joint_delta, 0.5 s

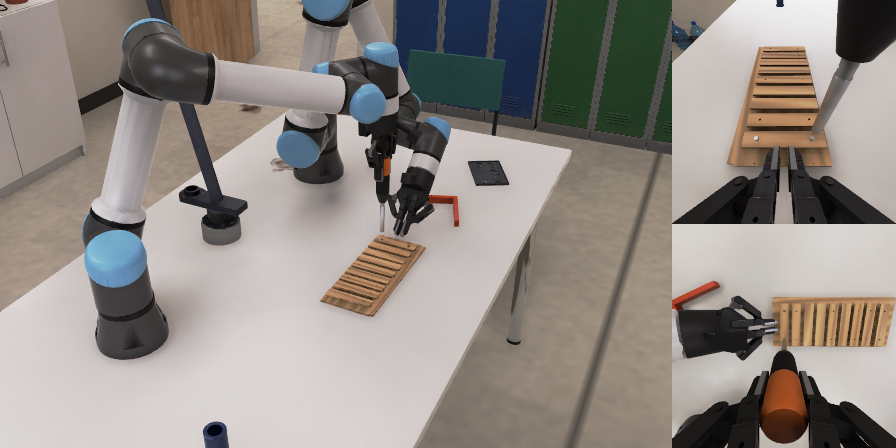R joints 47 21 85 106 90 48, 392 135 218, 2 1 -100, -2 -100 -1, 33. L joints -12 12 142 140 42 71, 430 178 43, -1 -76 -65, -100 2 0, 8. Camera 1014 -1300 1013, -40 76 -52, 89 45 -2

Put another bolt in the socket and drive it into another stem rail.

R500500499499501500482 L418417476404596339501
